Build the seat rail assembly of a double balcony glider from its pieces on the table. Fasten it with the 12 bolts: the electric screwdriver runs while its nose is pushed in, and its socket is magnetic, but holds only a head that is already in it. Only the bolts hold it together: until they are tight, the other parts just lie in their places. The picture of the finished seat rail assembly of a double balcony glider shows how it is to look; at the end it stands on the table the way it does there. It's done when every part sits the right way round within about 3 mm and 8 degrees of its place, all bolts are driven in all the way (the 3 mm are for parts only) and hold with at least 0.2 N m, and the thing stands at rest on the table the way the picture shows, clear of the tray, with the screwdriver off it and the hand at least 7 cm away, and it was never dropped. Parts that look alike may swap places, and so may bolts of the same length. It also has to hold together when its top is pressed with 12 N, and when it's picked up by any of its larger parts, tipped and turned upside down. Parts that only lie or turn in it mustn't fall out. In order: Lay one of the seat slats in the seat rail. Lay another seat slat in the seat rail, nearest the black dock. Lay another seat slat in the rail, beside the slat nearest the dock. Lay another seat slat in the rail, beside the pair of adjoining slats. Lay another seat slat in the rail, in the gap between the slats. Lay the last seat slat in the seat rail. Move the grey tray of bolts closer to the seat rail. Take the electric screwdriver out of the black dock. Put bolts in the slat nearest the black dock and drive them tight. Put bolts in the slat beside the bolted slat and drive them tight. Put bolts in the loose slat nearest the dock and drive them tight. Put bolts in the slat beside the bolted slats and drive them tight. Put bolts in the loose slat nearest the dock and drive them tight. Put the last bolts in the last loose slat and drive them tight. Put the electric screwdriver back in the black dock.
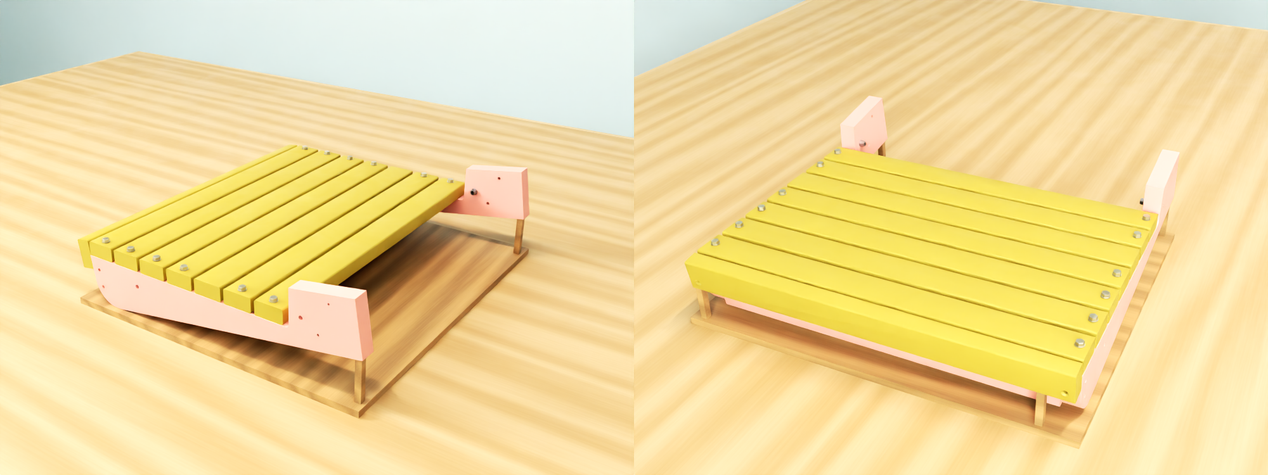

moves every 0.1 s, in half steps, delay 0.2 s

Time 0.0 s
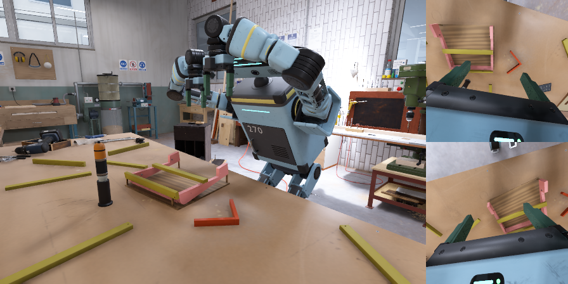C513 R480524535500600500561500421110e449505596 L503509466500600500561500421110e566489438

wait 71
R500502500 L500502500
R500512500 L498514499
R498530499e497530498 L498530499e496530495
R498544499501500498500e494548495 L498544499501500498500e494548495
R498552499e492556494 L498554499e494556495
R500550500e494554495 L500552500e496554495
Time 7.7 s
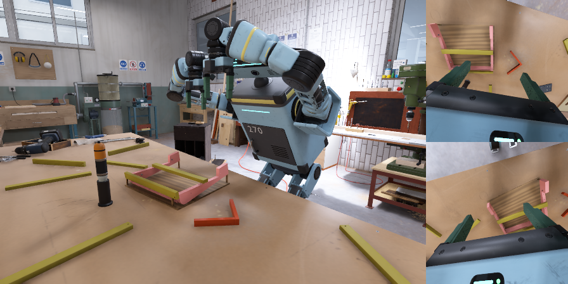C513 R480529535500600500561500421110e448511596 L503514466500600500561500421110e565495437

R502548501e494550495 L502546501e499550494
R502536501 L503534500e500538497
R502518501499500502500 L502518501499500502500
L502504501
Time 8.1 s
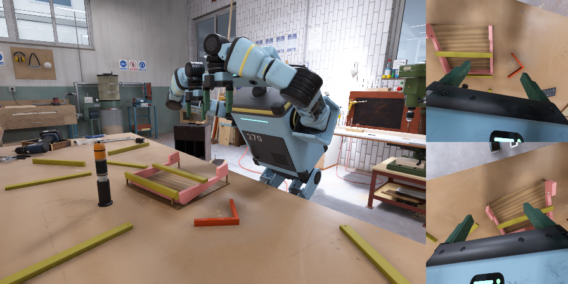C513 R480540535501600500561500421110e447521595 L503525466501600500561500421110e564506435

hold
hold
hold
hold
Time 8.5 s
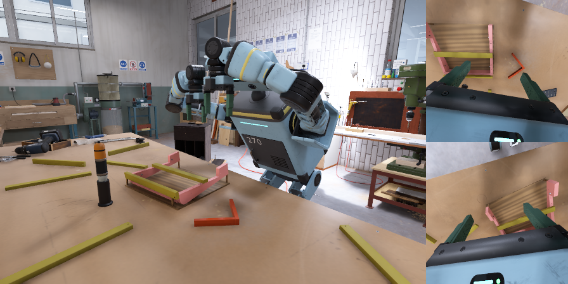C513 R480541535500600499561500421110e447522595 L503526466500600500561500421110e564506435

L500500500
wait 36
L502502497500498500500
L514510488499496502500e524494488
L528518476496492502460e547486481
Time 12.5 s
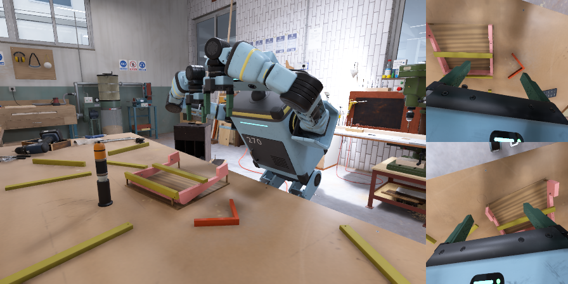C513 R480541535500600500561500421110e447522595 L503526466500600500561500421110e564506435

L546526462495486504460e569484472
L558534454495480504460
L566538450493478502460e579516462
L571542444493478502465
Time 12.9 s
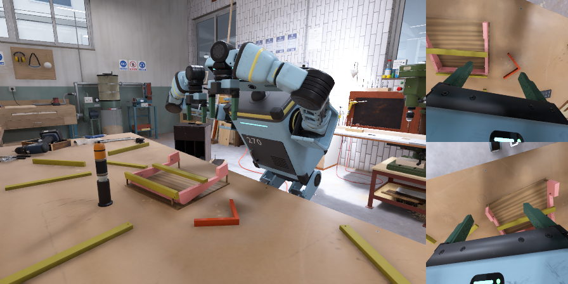C513 R480541535500600499561500421110e447522595 L510530460498600497568499426086e578505429

L573540440492478504500
L576542437492478504500
L579544437493476502500e593532478
L576544440493476502500
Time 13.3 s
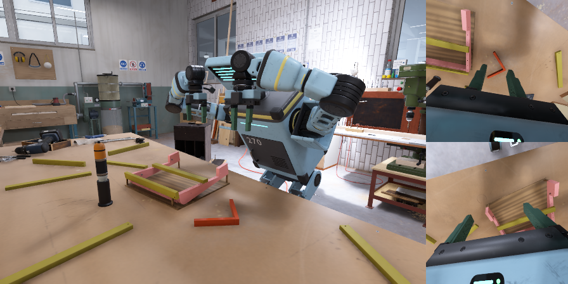C513 R480541535500600499561500421110e447522595 L526540448496599490579497439044e597512421

L574546443490478503500
L571546444492478501500
L569544442493478502500
L572544439492478504500
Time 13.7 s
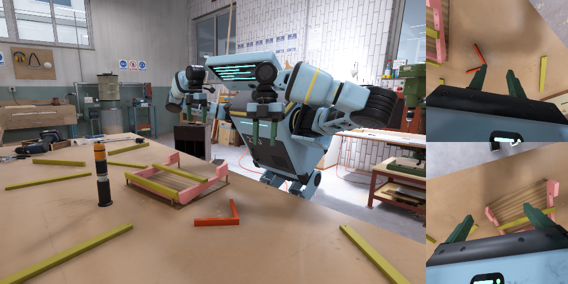C513 R480541535500600499561500421110e447522595 L543550435496599484589496454044e616520419

L575544439492478504500
L576546437492478504500
L573548438492478504500
L575550439493478502500
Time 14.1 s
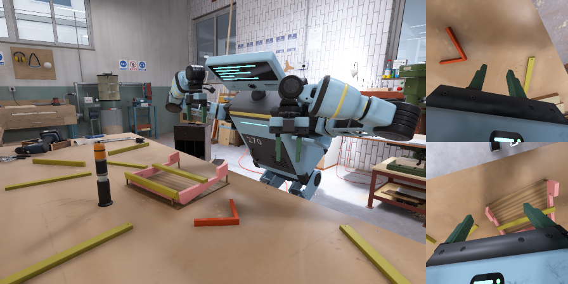C513 R480541535500600499561500421110e447522595 L559559421497597478595496470044e636530422

L573550440493478502500
L572550439490478503500
L568552441490480503500
L564552443493482502500e552526537
